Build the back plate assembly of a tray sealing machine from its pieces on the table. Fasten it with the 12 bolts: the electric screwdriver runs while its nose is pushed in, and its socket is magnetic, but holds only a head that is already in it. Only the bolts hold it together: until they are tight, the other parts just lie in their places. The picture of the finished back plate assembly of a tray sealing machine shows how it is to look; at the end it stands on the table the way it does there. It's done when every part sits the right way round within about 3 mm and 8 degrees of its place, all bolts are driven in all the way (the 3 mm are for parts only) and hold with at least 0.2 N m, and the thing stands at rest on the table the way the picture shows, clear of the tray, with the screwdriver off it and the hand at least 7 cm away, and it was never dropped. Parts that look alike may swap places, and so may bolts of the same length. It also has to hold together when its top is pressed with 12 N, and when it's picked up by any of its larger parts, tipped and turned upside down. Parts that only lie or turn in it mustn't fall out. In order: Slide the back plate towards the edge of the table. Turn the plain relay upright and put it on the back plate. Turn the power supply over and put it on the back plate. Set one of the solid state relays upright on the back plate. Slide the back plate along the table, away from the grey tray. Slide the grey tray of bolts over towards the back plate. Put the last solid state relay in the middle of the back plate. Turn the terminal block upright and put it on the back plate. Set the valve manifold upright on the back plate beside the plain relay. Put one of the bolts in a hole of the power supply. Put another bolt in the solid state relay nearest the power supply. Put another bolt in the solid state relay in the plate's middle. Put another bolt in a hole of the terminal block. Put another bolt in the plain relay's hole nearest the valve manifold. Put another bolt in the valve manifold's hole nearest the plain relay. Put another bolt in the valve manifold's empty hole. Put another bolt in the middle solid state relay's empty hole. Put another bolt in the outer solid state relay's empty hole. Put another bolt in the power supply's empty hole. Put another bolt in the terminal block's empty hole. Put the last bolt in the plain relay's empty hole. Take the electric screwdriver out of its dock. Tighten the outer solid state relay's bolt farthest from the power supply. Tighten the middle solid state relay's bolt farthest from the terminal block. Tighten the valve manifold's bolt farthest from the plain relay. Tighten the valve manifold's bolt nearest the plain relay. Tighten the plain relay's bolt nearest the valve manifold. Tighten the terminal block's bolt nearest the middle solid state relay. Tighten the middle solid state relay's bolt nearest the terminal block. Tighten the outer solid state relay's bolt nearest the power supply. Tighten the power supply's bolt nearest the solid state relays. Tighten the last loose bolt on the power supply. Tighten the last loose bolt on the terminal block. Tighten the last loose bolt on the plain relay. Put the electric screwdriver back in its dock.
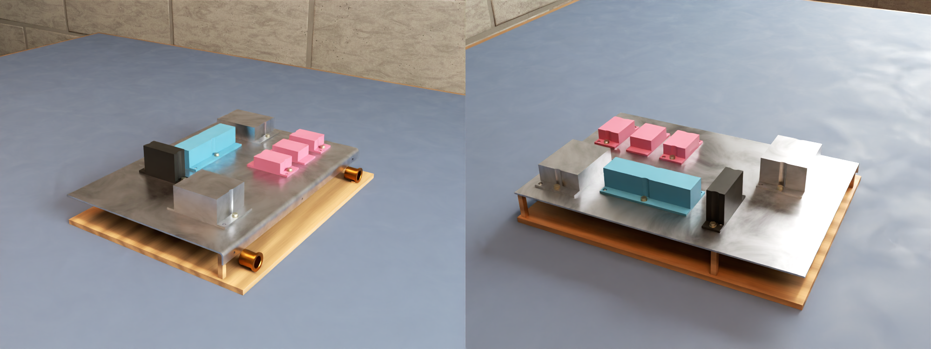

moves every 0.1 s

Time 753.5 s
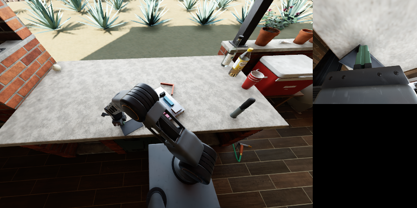C554 R437678331500600500496500600000e487568298 E496554

hold
R500500500
hold
hold
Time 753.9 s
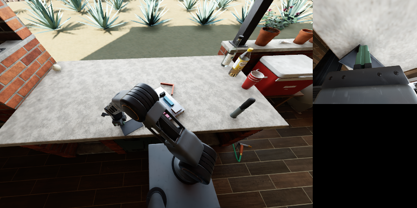C554 R437678331500600500496500600000e487568298 E496554

R500501500
hold
hold
hold
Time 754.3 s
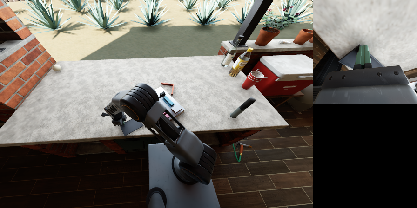C554 R437678331500600500496500600000e487568298 E496554

R503501500
R506501500
R508501500
R509501500
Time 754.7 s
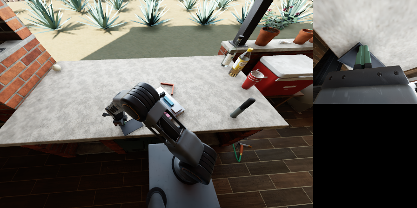C554 R439678331500600500496500600000e488567298 E496554

R509501501
R508501501
R505501501
R503500500
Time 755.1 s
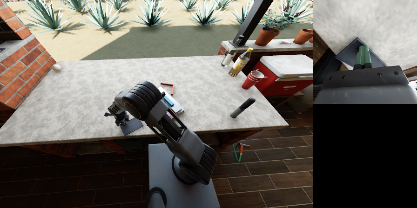C554 R442678331500600500496500600000e489566298 E496554

R501497500
R500492500500500500540
R500486500500500500540
R501484500500500500540
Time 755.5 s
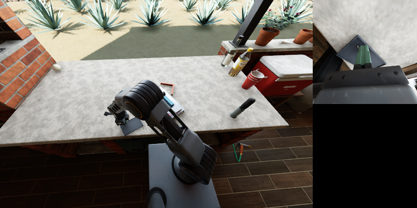C554 R442675331500600500496500600000e491564297 E496554

R501489500500500500540
R500497500500500500540
R500500500500500500540
R500500500500500500533
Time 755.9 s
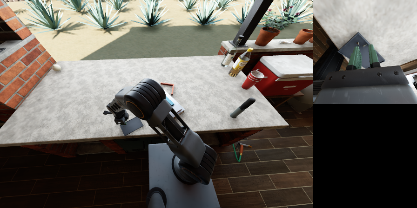C554 R443672331500600500496500600027e492563297 E496554

hold
hold
hold
hold
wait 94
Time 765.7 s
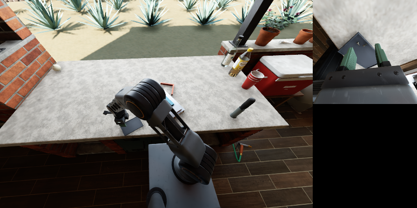C554 R442672331500600500496500600051e492563297 E496554

R500498500500500499500
R500496500
R500495500500499494500
R501493499500499488484
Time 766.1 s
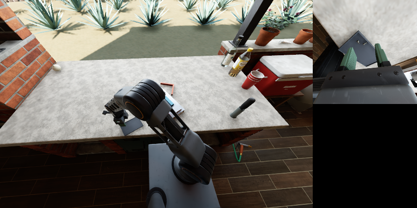C554 R442670331506600500495500600051e491563296 E496554

R501494497501498479500
R502496496502497471500
R501498496502497466500
R500500496502497463500
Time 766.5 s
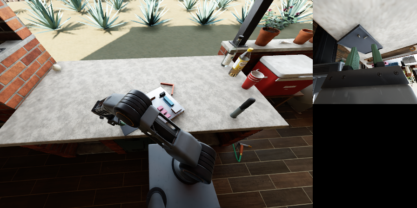C554 R443668329548588504491501600035e482573295 E496554

R500502495503497463500
R499504495504496465500
R499505496503497471500
R500507497503498477500
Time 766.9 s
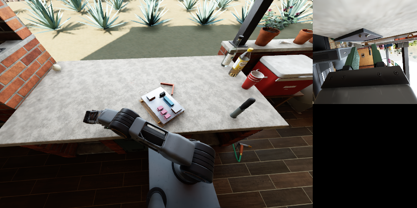C554 R442670328582556510487500599035e470598294 E496554

R501507498502498485500
R501506498501499493500
R501504499500500497500
hold
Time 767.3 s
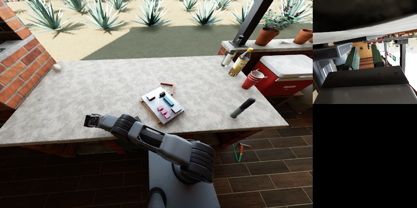C554 R443672327588546512486500599035e468608293 E496554

hold
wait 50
R500500500500500500476
R500501500500501500500
R500502500500502500500
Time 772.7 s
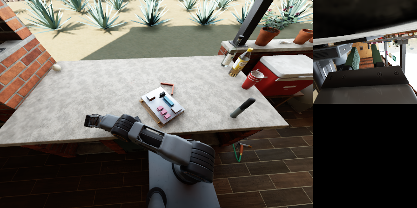C554 R443672327588546512487501599029e468609293 E496554

R501503500500503500500
R501503500500503500500
R500504500
R500504499
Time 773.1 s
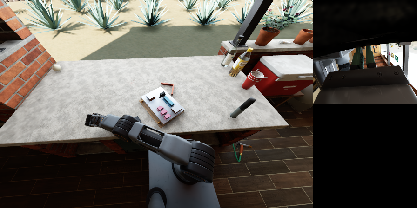C554 R443674327588546508490501600011e468611294 E496554

R500504499
R500503500
R500503500
R500502500
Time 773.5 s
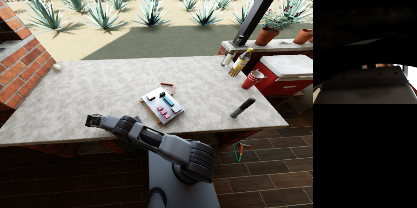C554 R443675327588546508490501600011e468613294 E496554

R500502500
R500502500
R500500500
hold
hold
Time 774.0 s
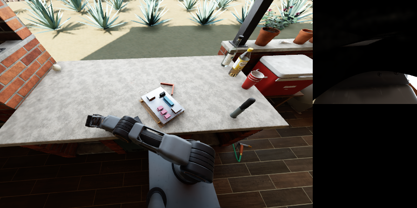C554 R443676327588546509490501599011e468613294 E496554

hold
hold
hold
R501500500500500500490
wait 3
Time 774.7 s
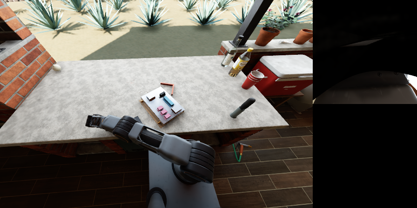C554 R443676327588546509490501599007e468613294 E496554

hold
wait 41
R500499500
R500496500
R502491501500500501500
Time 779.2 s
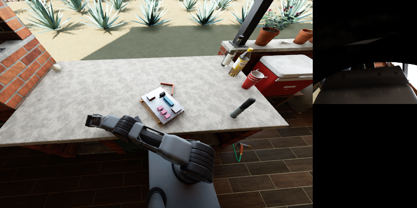C554 R443674327588546509490501599006e468612294 E496554

R504482502500499503500
R507473504500498504500
R510466505499498505500
R513462507499497506500
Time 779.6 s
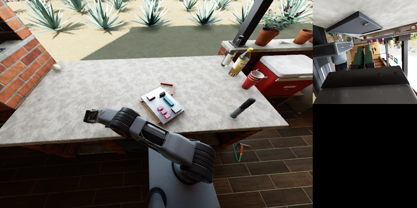C554 R446662329585552511487501599006e470596294 E496554

R516462510499497508500
R521468513499496509500
R527478517498495510500
R532487520498495510500
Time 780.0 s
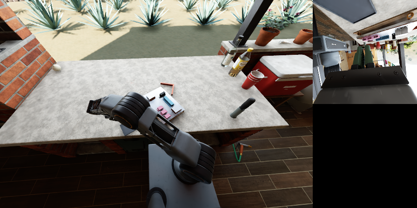C554 R457650335575564515480501598006e480575294 E496554

R537494522498495511500
R540498523497494512500
R541500524497494513500
R540500524497494513500
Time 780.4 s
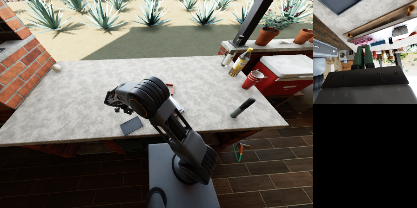C554 R474650346561578517472501596006e495560296 E496554

R540500524496494512500
R540501524496494512500
R540501525496494512500
R540501525496494512500
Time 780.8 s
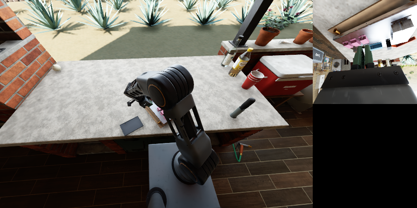C554 R491650357544588516463501593006e509552299 E496554

R540501525496494511500
R540501525495494511500
R540501524495494512500
R540502524495494511500
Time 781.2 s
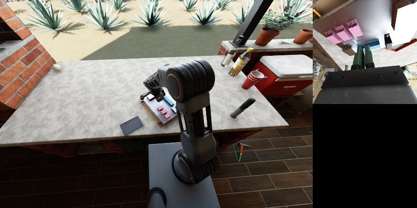C554 R507651366528595513456501590006e521549302 E496554

R539502524494494511500
R538504525494494511500
R536509523494493511500
R532516520494493511500
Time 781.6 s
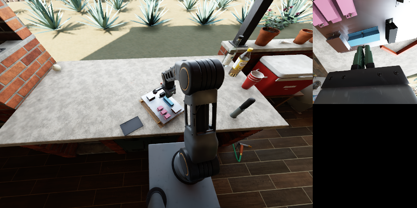C554 R525654378508600504447501585006e531551309 E496554

R526522517494494510500
R519526512495495508500
R510525506497497505500
R503520501498498503500
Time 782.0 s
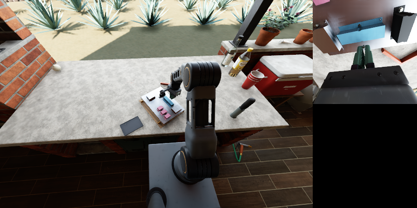C554 R531664382498600498442501581006e536559318 E496554

R500513499
R499508499
hold
hold
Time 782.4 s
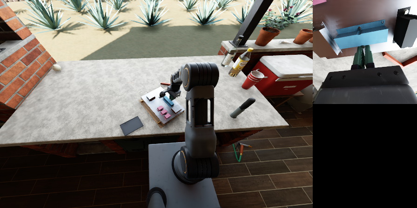C554 R531668382497600497441501581006e537561321 E496554

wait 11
R500500499
R499502498
R498503498
R498503499
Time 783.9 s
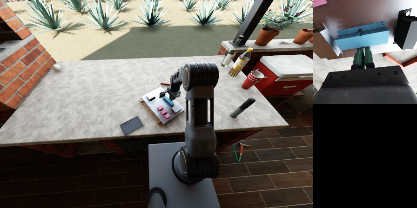C554 R531668381497600497441501581006e536561320 E496554

R499502500
R500502500
R500503500
R500503499
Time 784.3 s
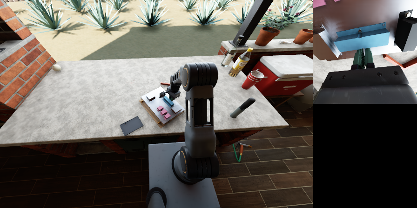C554 R531669381497600497441501581006e536562321 E496554

R500502500
R500502500
hold
hold
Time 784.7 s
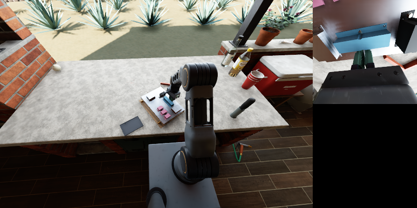C554 R531670381497600497441501581006e536562321 E496554

hold
hold
hold
hold
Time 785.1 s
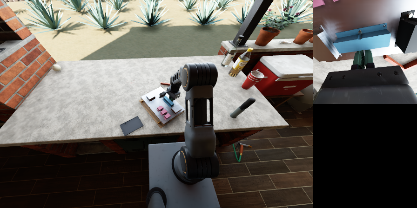C554 R531670381497600497441501581006e536562321 E496554

R500500500500500500514
R500500500500500500505
hold
hold
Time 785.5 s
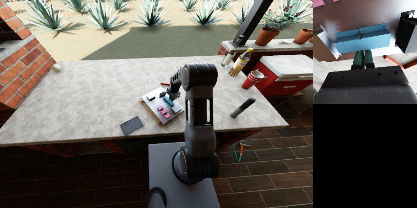C554 R531670381497600497441501581009e536562321 E496554

hold
R500499500
R500498500500500500515
R500495501
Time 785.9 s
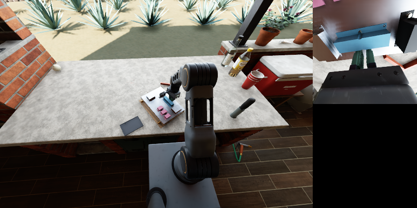C554 R531670381497600497441501581011e536562321 E496554

R501493501
R501493501
R501495500
R500497500
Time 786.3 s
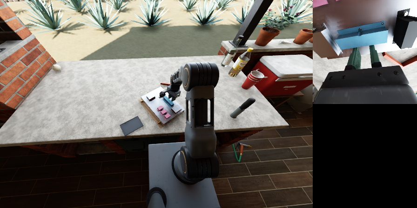C554 R531667381497600497441501581026e536561320 E496554

hold
hold
hold
hold
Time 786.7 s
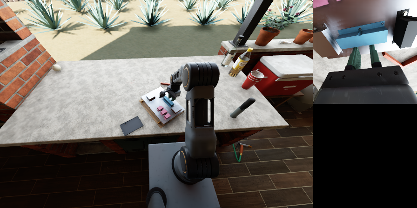C554 R531667381497600497441501581026e536560320 E496554

hold
hold
hold
hold
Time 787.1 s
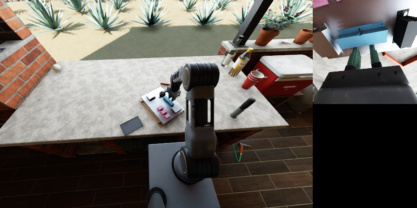C554 R531667381497600497441501581026e536560320 E496554

hold
hold
hold
hold
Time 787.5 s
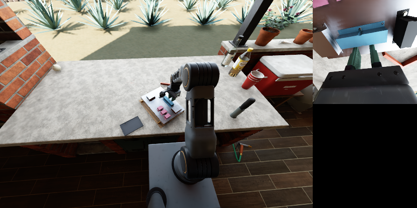C554 R531667381497600497441501581026e536560320 E496554

hold
hold
hold
hold
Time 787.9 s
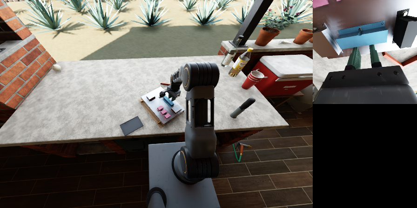C554 R531667381497600497441501581026e536560320 E496554

hold
hold
hold
hold
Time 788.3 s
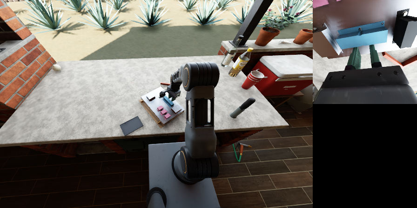C554 R531667381497600497441501581026e536560320 E496554

hold
hold
hold
hold
